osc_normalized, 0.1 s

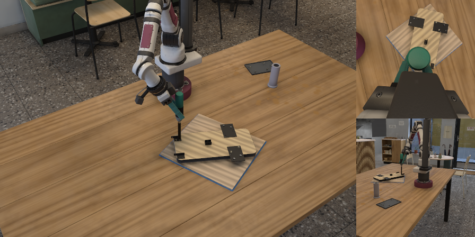R 309 -170 166, 17 47 -87, 94 -35 0, 30. Camera 1183 -754 1045, -63 42 -65, 55 83 0

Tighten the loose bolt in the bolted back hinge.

[0.000, -0.001, -0.012, 0.000, 0.000, 0.000, 0.99]
